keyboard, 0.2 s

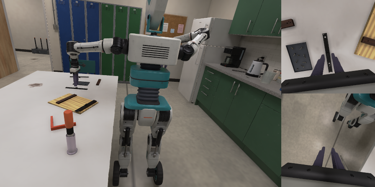R 257 325 1401, 0 100 0, -95 0 -31, 27. L -561 533 1304, 0 100 0, 5 0 -100, 30. Base. Camera 578, 4 40 92, 99 -11 0

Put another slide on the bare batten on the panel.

L> f10 w1
